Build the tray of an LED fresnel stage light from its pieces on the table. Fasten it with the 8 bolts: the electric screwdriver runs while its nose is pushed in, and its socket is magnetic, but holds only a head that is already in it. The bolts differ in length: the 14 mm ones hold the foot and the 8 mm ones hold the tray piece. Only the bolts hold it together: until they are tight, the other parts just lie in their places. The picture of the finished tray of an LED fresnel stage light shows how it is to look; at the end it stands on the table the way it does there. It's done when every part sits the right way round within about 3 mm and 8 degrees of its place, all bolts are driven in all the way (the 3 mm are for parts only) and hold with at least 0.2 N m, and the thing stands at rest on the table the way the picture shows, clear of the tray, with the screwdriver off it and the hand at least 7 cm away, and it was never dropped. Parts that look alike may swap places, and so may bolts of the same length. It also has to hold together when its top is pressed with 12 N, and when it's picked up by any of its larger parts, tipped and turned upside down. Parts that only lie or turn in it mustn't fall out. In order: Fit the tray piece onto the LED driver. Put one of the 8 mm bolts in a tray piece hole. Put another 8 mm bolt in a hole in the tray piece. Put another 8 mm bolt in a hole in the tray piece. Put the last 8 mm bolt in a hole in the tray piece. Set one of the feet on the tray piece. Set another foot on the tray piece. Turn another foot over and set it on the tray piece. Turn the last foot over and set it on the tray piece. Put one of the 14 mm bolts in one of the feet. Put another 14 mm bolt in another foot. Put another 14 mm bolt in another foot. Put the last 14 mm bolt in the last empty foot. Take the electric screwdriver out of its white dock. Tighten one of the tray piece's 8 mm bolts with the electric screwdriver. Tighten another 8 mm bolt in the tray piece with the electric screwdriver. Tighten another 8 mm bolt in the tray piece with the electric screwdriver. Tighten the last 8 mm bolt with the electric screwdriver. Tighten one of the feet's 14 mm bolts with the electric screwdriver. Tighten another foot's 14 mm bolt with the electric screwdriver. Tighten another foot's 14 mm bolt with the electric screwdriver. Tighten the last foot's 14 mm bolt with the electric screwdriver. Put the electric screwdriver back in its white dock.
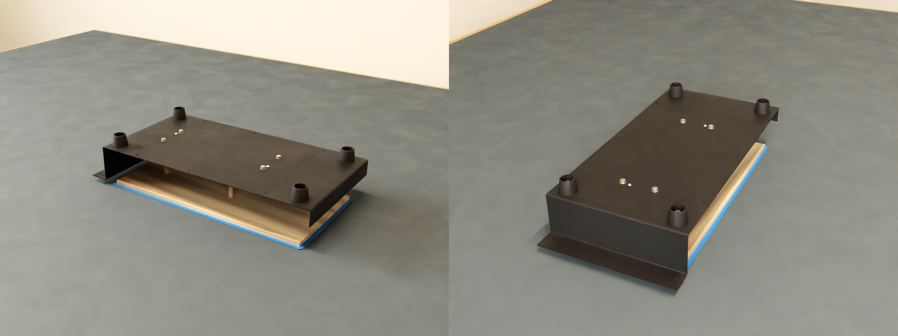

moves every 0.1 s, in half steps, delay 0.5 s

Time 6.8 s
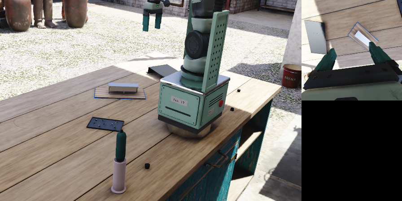C524 R508588675500600500442500418094e549493615

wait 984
R500500502
R501500506504502498500
R503502514508502495500
R506508524513504493500
R509512535519506488473
R510518545525510484500
R511522551528510481500
R511530555530510479500
R513534557530510479500
R513538555530510479500
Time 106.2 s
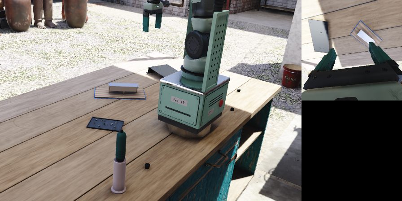C524 R509589678503600506441506420094e548493615

R513542555530510477500
R515546555530512475500
R517546555528512477500
R517550553528510477500
R517552553528510475500
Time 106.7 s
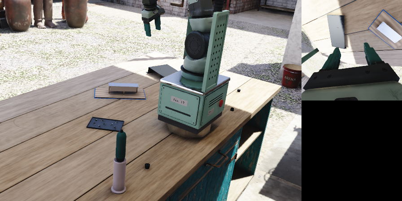C524 R512596692522593529438536431067e540496621

R517556553528510473500
R519560554528510473500
R521564554528510473500
R521568554525510471500
R519572554525510471500
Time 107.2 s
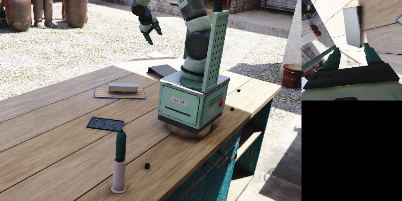C524 R516609707544576548442565450067e521506630

R519576552524510474500
R521578548522510474500
R522578544518508476500
R519576534514506483500
R514572525511504487500
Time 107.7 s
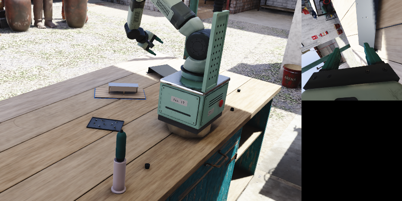C524 R521625722565549558458587474067e497532639

R512564517e510578525
R509556511502500498500
R507544507
R505536506
R504524504500500500500
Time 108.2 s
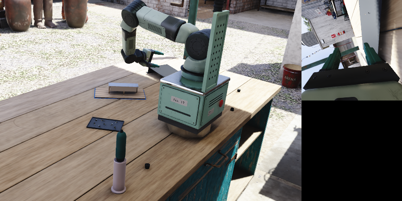C524 R527646734578522559477597494067e487569650

R504514502
hold
hold
R500500500
hold
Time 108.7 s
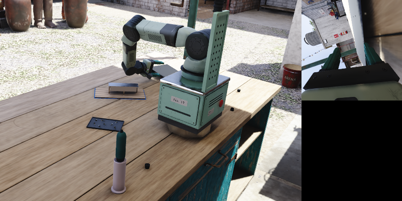C524 R529660737579518558480598497067e490585654

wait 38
R502502502
R509502507
R517504512
R524506516
R526506518
R526504520
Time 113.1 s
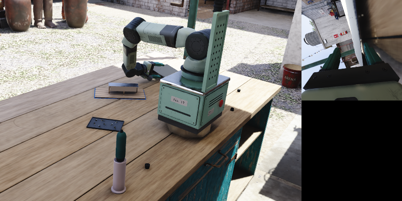C524 R529662738579518558480598497067e490586655

R524504518
R519502514
R511502507
hold
R500500500
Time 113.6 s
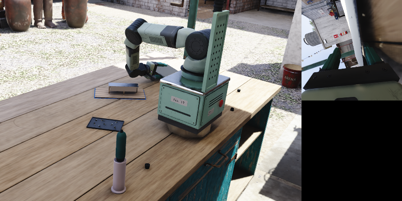C524 R534663741579518558480598497067e492588657

R500500500500500500460
R500500500500500500460
R500500500500500500460
R500500500500500500460
R500498500500500500460
R500498500500500500470
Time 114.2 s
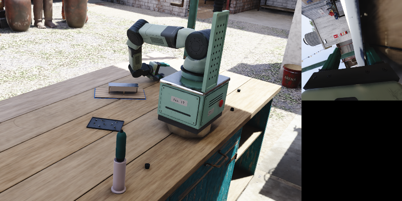C524 R538664744579518558480598497067e494589659

hold
hold
hold
hold
hold
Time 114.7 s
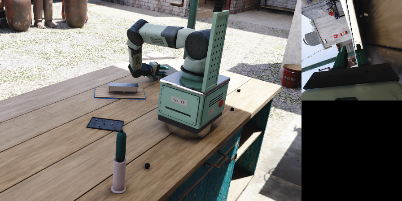C524 R538664744579518558481598497025e494590659

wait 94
R500496500
R500490500
R500480500
R500472500
R498464500
R494456499
R484456496
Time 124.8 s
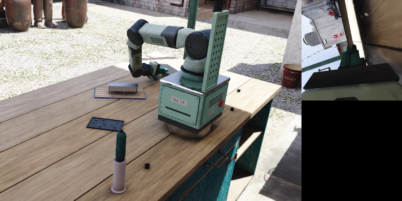C524 R538664744579518558480598497005e494589659

R473460489502502498500
R456472482502504498500
R441484475502504498500
R435500474502504498500
R442512477
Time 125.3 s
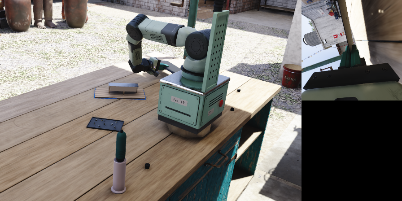C524 R538656744579519558480598496005e493582658

R456524482500502498500
R473530487
R487528493
R496524498502500498500
R500518502
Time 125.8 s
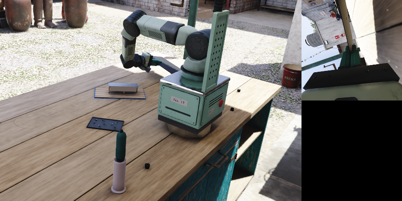C524 R527650739581518556480598497005e489578654

R502512500
R500504500
hold
hold
hold
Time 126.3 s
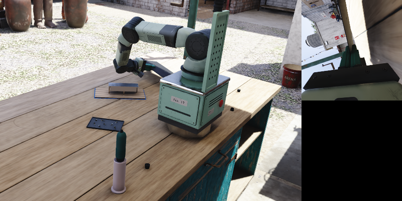C524 R518658736582518555480598498005e489586653

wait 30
R500500500
R500504500
R502508500
R502510500
R500510500
R500508500
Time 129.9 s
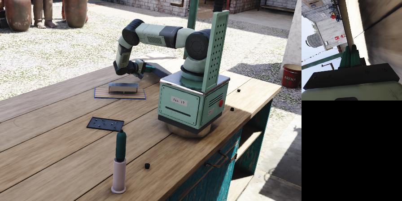C524 R518660736582518555480598498005e489588653

R500504500
hold
hold
hold
hold
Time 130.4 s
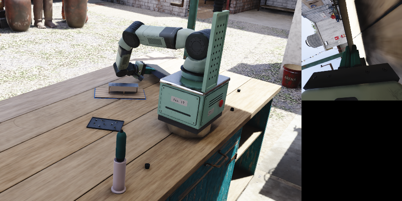C524 R518663736582518554480598498005e489591653

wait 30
R500500500500500500540
R500500500500500500540
R500498500500500500540
R500500500500500500540
R502500500500500500540
R502500500502500498527
Re505498506
R500500500500500500500
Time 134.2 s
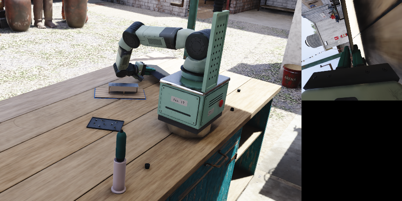C524 R518663736582518554480598497020e490591654

hold
hold
hold
hold
hold
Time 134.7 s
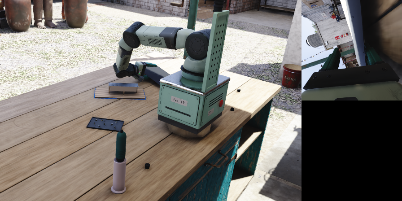C524 R519663736582517555481598498068e490591654

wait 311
R496500496
R491500495
R487498489
R480494484
R472490479
R468488477
R470482479
R476472482
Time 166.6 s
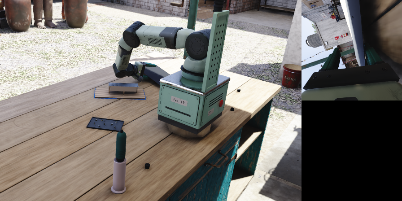C524 R518663735582517555480598498068e490591654

R491456491500504502500
R506438503502506504503
R528428517503508508500
R543424528503510512500
R554422535506510518496
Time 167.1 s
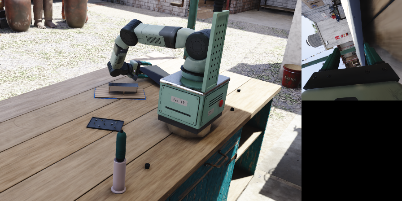C524 R510660729582517555481598498069e487588650

R558428537506508522500
R556438537507506527500
R554444539509502531506
R550454539509498535500
R542468536509494535500
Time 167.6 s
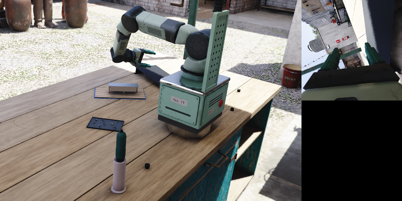C524 R516642733584522550473596502071e487572651

R535476535510494537500
R529484529510492537500
R525488528509490535500
R521492526507490535500
R518494524508490537500
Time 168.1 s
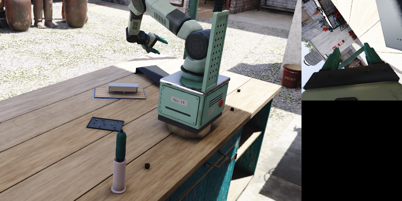C524 R529628742577540550450586508067e498549655

R514496523505490536500
R512498521505490536500e535472505
R512500519505490536500
R510502517506488538500
R507502515504488538500
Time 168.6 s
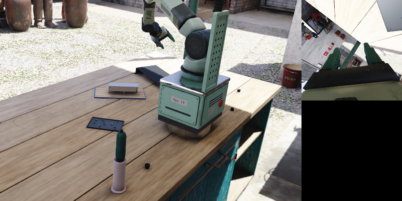C524 R538623751554560560421561510067e508535655

R503504512501488536500
R503502512503488536500
R501504510501486536500e516506517
R503504508499486536500
R503506506499486536500
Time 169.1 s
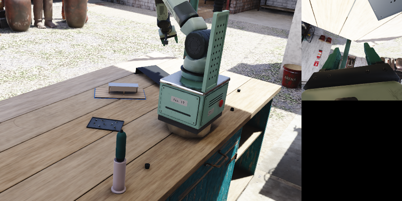C524 R540623757525570567405530503067e515529656

R501508506499486534500
R500510504497486534500
R500512500495486535500
R500514498493486535500
R500516496493486537500
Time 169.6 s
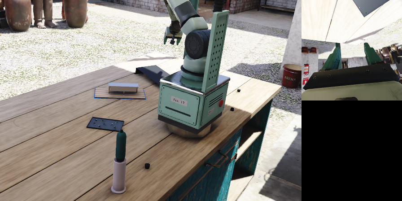C524 R541624759492572568400496492067e521530660

R499516494493484535500
R501514492491484535500
R501516492491484533500
R503518492491482533500
R501520490489482533500
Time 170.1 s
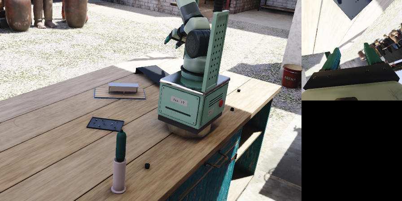C524 R541627760460567563409464481067e535531669

R505522487487482533500
R505522487487482531500
R505524485487480531500
R505522485487480529500
R508524483487480529500
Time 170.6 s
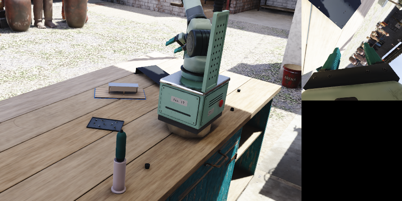C524 R541632757432555549428436472067e550540678

R510524481487480527500
R512528481485480528500
R512528483485478528500
R513530485484478526500
R511534485486482521500
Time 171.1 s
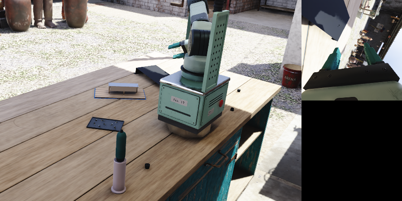C524 R543638754412537529455415472067e564557685

R505538485490486517500
R499544490493492513500
R496552496497496506500
R492552499
R490544499
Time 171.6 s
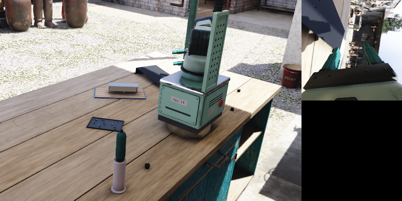C524 R546645749402517506482404479067e577582687

R492532501
R494522501
R496510500
R498504500
hold
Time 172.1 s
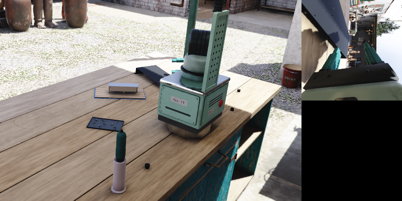C524 R545658747400510499491402482067e581606683

hold
hold
hold
hold
hold
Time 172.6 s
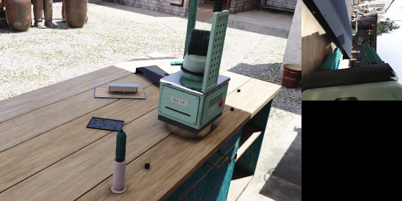C524 R544662747400510500491402482067e582613681

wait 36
R496500500
R490502501
R480502502
R470504501
R466502501
R466504501
R466502503
R466504501
R472504501
